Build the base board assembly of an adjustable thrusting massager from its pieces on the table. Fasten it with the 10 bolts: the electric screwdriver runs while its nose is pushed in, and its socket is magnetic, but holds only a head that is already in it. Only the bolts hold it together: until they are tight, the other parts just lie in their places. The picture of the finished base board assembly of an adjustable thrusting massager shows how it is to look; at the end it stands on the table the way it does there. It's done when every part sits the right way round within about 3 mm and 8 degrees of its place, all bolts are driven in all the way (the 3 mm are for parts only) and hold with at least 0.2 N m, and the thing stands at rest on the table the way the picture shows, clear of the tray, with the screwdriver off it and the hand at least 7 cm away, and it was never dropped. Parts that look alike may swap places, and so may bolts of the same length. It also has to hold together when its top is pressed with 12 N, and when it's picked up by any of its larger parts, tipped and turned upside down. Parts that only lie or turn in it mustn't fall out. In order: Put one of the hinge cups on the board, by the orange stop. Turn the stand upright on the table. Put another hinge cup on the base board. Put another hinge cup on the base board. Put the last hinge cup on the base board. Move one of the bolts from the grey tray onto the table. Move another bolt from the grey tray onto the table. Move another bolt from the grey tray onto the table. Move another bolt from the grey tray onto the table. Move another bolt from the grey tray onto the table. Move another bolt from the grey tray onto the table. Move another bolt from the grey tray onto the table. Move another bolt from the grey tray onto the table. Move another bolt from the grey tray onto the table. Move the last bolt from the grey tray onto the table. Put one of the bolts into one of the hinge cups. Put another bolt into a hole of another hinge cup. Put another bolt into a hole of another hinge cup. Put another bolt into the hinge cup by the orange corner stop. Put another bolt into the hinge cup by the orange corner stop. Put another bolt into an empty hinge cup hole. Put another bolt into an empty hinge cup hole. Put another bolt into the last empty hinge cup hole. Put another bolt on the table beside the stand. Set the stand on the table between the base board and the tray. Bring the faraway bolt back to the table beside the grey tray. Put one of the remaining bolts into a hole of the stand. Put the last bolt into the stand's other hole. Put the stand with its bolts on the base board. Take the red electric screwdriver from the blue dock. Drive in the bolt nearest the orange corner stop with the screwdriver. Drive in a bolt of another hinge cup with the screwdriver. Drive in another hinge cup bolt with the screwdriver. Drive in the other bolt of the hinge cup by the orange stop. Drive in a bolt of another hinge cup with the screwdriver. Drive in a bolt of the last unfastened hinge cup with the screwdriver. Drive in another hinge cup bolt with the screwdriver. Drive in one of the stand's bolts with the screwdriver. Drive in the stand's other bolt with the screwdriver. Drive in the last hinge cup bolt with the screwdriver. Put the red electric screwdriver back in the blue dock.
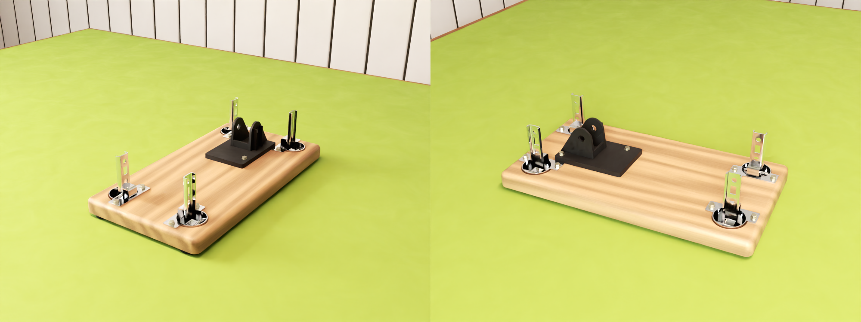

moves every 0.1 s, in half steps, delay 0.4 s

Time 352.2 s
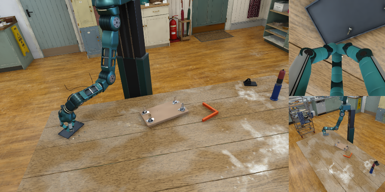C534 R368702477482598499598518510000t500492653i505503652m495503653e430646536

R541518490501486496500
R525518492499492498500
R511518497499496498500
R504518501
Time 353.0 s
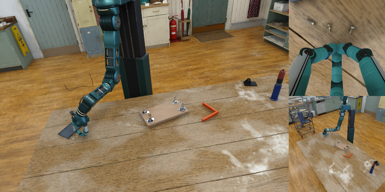C534 R389708472490599497594511534000t500492653i505503652m495503653e437649540

Rt500514492i486492490m515491489
Rt500506495i494497495m507496494
Rt500497498i504502499m496502498
Rt500494500i507504501m493504500
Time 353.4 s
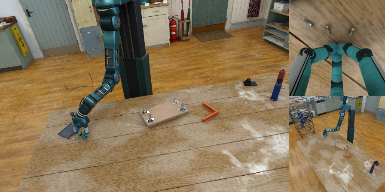C534 R389710472490599497594510534000t500492653i505503652m495503653e437649540

hold
hold
R500498500t500499500
R500494500
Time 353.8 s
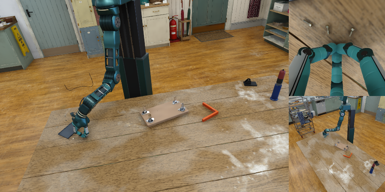C534 R388710472490599497594510534000t500491652i506503651m494503652e437649540

R508484500
R523470501
R526470505
hold
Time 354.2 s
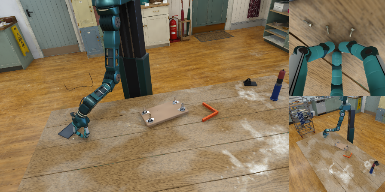C534 R389710472490599497594511534010t500486653i511507653m489507652e437649540

hold
R499500498
hold
hold
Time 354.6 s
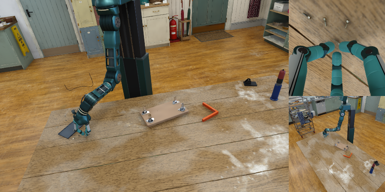C534 R392705472490599496594511534011t500486652i512507653m488507652e438649542

hold
hold
hold
hold
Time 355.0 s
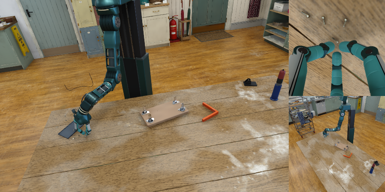C534 R392705472490599497594510534011t500486652i512507653m488507652e438649542

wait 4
R498498501500504500500
R496494499498508499500
R491488497498520499500
R488484493495536497500
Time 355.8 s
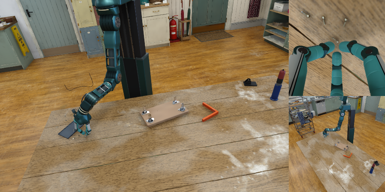C534 R393705472490599497594511534011t500486652i512507653m488507652e438649542

R483484493493550496500
R481488493494560495500
R479490492494564495500
R476492490493566496500
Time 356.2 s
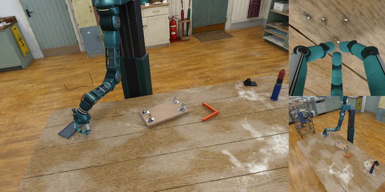C534 R391703472490599496596510526011t500486652i512507653m488507652e438649540

R474494491492566494500
R475494493494566494500
R477496494494568494500
R479496494493568492500
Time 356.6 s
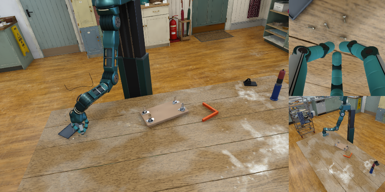C534 R388701470492600494598507483011t500486652i512507653m488507652e434646532

R480496496493566492500
R480496498495566491500
R480496498495568491500
R479496498496568493500
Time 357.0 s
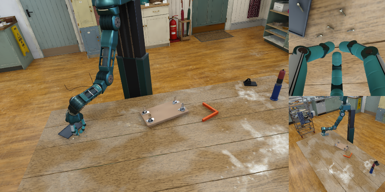C534 R382700469493599492578501437011t500486652i512507653m488507652e428639522

R481496499495566491500
R482496503493566492500
R483498505495566491500
R483500505495566491500
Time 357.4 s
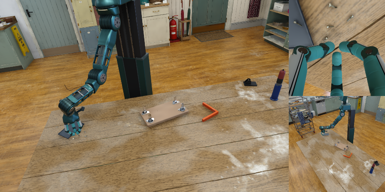C534 R378699468495599491537493407011t500486652i512507653m488507652e419631514

R485498505495568489500
R487498506495568489500
R488498508497566489500
R486500510497566489500
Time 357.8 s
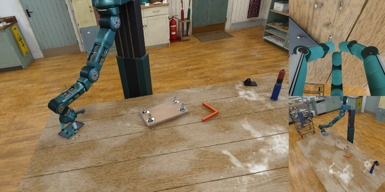C534 R374699468496599489487489401011t500486652i512507653m488507652e410624510

R487500512497568489500
R490500514497568489500
R492500515497566489500
R493502517497566489500
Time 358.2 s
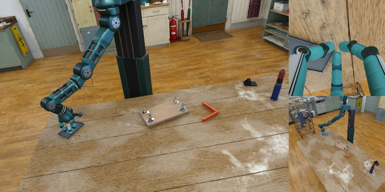C534 R371698469498599487440489421011t500486652i512507653m488507652e402618511

R493502519498566488500
R493504519498566488500
R494504521497566489500
R494502523497566489500
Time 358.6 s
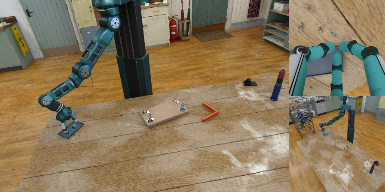C534 R369698472499599486408494461011t500486652i512507653m488507652e399621517

R497502524498566486500
R497504524500566485500
R497506524500566485500
R497506524498566486500
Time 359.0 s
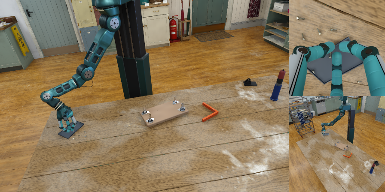C534 R367699476501599484401502511011t500486652i512507653m488507652e401630527

R497508526498566488500
R497508526500564487500
R499510523500560487500
R498512521500554487500
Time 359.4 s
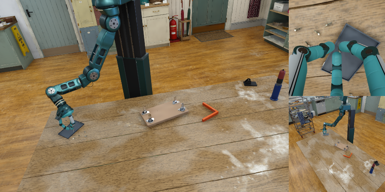C534 R367699481503598482419513557011t500486652i512507653m488507652e406638537

R499516517502540491500
R499518511501524496500
R501516504499510498500
R501508502
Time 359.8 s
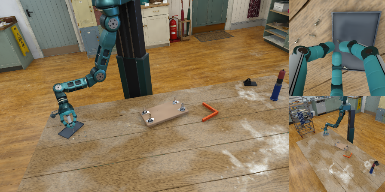C534 R366701487504598480457519588011t500486652i512507653m488507652e414644545

R500504500
R500502500500500500500
hold
hold
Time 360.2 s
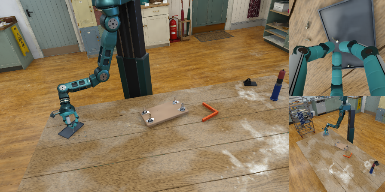C534 R366704489505598480477521595011t500486652i512507653m488507652e417646548

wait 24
R501500498500498500500
R502506491500492500500
R502512485500486500500
R501514481500482500500
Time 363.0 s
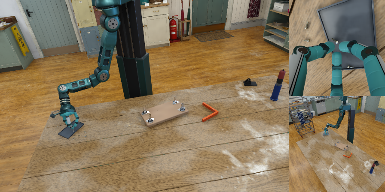C534 R366705489505598480477521595011t500486652i512507653m488507652e417646548

R501514483500484500500
R499512490
R501510498500496500500
R500506500
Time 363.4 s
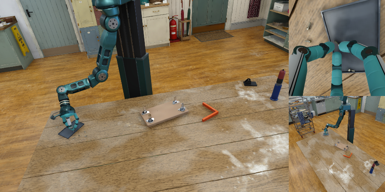C534 R366707487506598480470521593011t500486652i512507653m488507652e416645547

R500504500t500503500i497498500m503498500
Rt500505500i495497500m504498500
Rt500505500m504498500
Rt500505500i495497500m504497500
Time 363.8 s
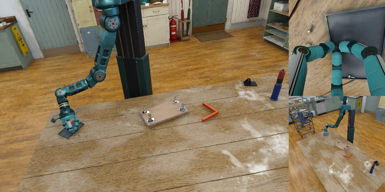C534 R367709485507598481464521591011t500486652i512507653m488507652e412643544

Rt500505500i496498500m504498500
Rt500504499i496497498m504498498
Rt500510495i488493493m511493493
Rt500515492i482490488m518490489
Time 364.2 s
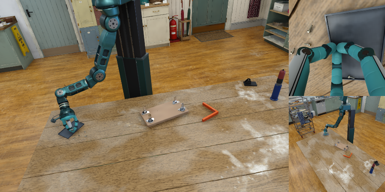C534 R366709485507598481464521591002t500491653i507504653m492505653e412643544

Rt500515491i481489487m518490488
hold
Rt500514492
R501500502
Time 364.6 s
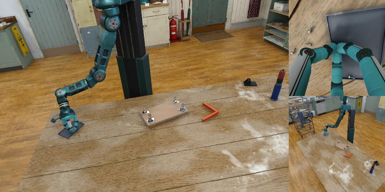C534 R366709485507598480464521591000t500493653i506504653m493504653e412643544

R501496502
R500488500
R499480502
R497472518
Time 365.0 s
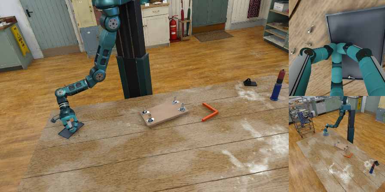C534 R366709485507598480464521591000t500493652i506503653m494503652e412643544

R494468529
R496480520
R498494507
hold
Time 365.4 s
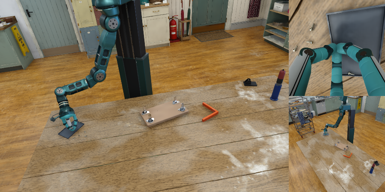C534 R366706486507598481464521591000t500493652i506503653m494503652e413643544

hold
hold
hold
hold
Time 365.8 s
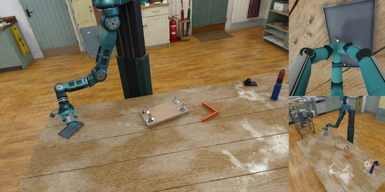C534 R366703489507598480464521591000t500493652i506503653m494503652e414644547

hold
hold
hold
hold
hold
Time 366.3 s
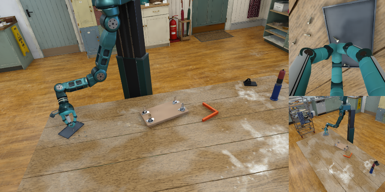C534 R366703489507598481464521591000t500493652i506503653m494503652e413644546

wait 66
R500500500502502499500
R505500494520512502500t500510494i486492490m513492491
R509498487541526504500t500502497i496498495m504498496
R508498479545536509500t500494499i505503499m495503499
R505500474540538513500t500493500i506504500m494504500
R502502480524526511500
R502504491508510506500
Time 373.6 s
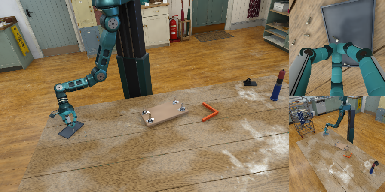C534 R366703489506599486468515593000t500493652i506503653m494503652e414644545

R500506500
R501504502
hold
hold
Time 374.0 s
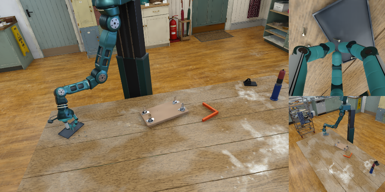C534 R367703485500599513491487599010t500486652i511506652m489506652e416643538

hold
hold
hold
hold
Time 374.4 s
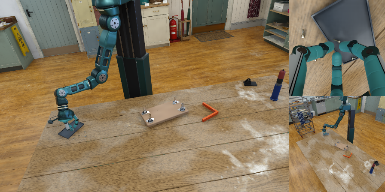C534 R367704485499599514492486599012t500486652i512507652m488507652e416643538

hold
hold
hold
hold
R497500509
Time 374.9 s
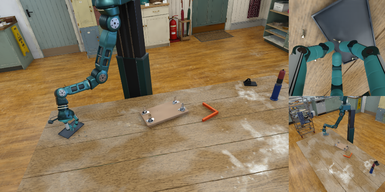C534 R367704485499599514492486599012t500486652i512507652m488507652e416643538

R493500517
R493508512
R497516503
R498518499
R498514499
R500510500
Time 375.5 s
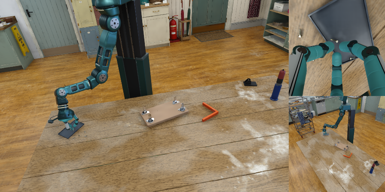C534 R366704487499599514492486599012t500486652i512507652m488507652e416643539

R500508500
R500506500
R500502500501500502500
R501500504
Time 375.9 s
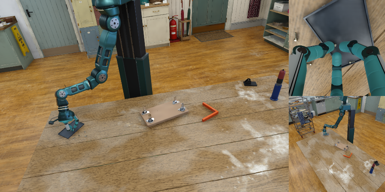C534 R365707488499599514492486599012t500486652i512507652m488507652e416643539

R500500508
R499500511
R499500511
R499500511
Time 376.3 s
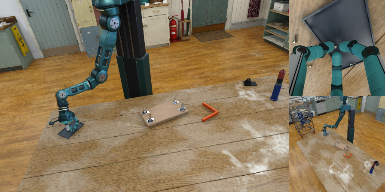C534 R365708488498599514492486599012t500486652i512507652m488507652e416643539

R500500508
R499494504
R500490500
R499486498
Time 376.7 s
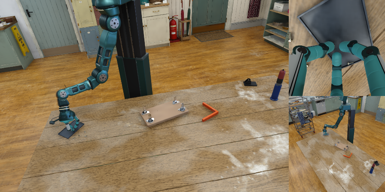C534 R365708490498599514492486599012t500486652i512507652m488507652e417644540

R499486498
R499486498
R502486499
hold
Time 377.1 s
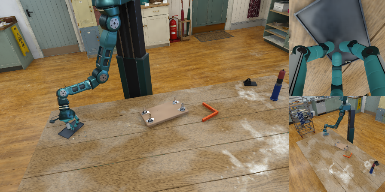C534 R365707491498599514492486599012t500486652i512507652m488507652e417644540

hold
hold
hold
hold
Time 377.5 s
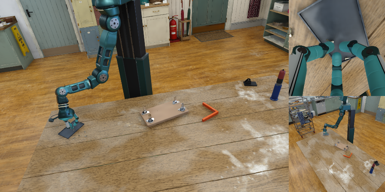C534 R365704490498599514492486599012t500486652i512507652m488507652e417644540

hold
R502500493
R507500483
R507498483
R503498491
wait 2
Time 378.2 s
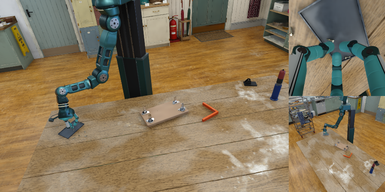C534 R366704490498599514492486599012t500486652i512507652m488507652e417644540

hold
hold
hold
hold
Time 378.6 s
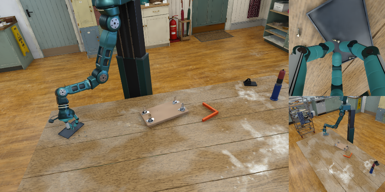C534 R367704487498599514492486599012t500486652i512507652m488507652e417644539

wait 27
R499500502496498499500t500501500
R498500507484494496500
R498500509478490496500
R499500511478490496500
R497502509478490496500
R497502509478488496500
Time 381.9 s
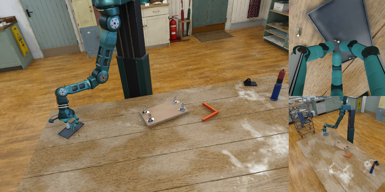C534 R366704488498599513491487599012t500486652i512507652m488507652e417644539

R498502509478488496500
R497500511477490494500
R499502511482492497500
R499506504491496498500
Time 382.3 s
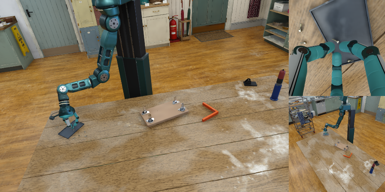C534 R366704489501600496484504599011t500487652i512507652m488507652e418646545

R500506500
R500502500
hold
hold
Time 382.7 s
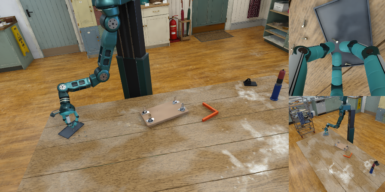C534 R366704491504598481477520595011t500487652i512507652m488507652e418646549

hold
hold
hold
hold
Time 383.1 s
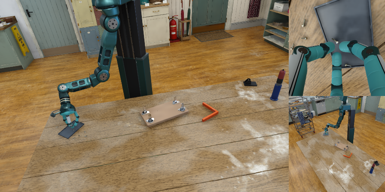C534 R366705491505598480476521595011t500487652i512507652m488507652e418646549

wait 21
R499502498
R502508491
R501514483
R501514481
R501514483500498500500
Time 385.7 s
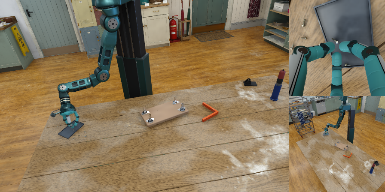C534 R366705491505598480476521595011t500487652i512507652m488507652e418646549

R502512491
R499510498
R500508500
Rt500503500i497498500m503498500
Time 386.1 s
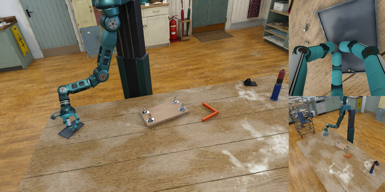C534 R366708488505598480476521595011t500487652i512507652m488507652e417646547

R501504502t500504500i496498500m504498500
Rt500504500
Rt500504500i496498500m504498500
Rt500504500i496498500m503498500
